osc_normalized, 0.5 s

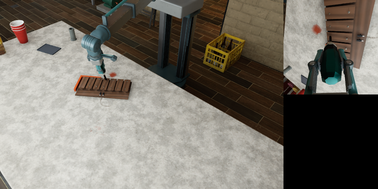R 863 220 153, -31 -24 -92, 74 55 -39, 33. Base. Camera 1465 1122 936, -52 -51 -68, -70 72 0

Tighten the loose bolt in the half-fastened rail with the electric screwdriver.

[0.024, 0.021, 0.019, -0.034, 0.035, 0.003, 0.69, 0.000, 0.000, 0.000]
